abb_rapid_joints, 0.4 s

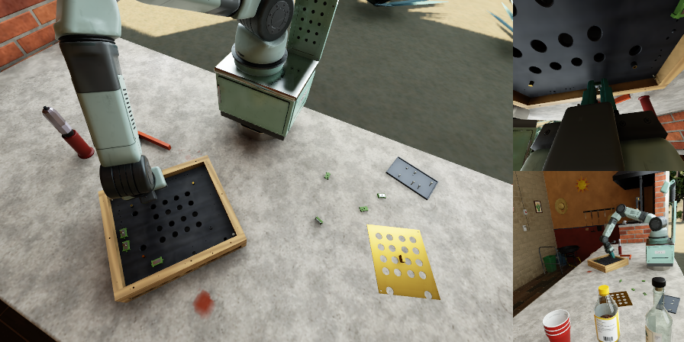R joints 26 63 32 98 -61 61 -10, 438 -136 64, -26 -35 -90, 79 -61 0, 12. Camera 604 231 644, -51 -19 -84, -44 89 6
MoveAbsJ [25.9,63.4,31.8,97.6,-61.2,61.2,-9.7], vmax, fine, tool0;
g_MoveTo 12.0;

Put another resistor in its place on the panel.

MoveAbsJ [26.7,61.1,34.1,98.6,-60.4,63.2,-10.5], vmax, fine, tool0;
g_MoveTo 12.1;
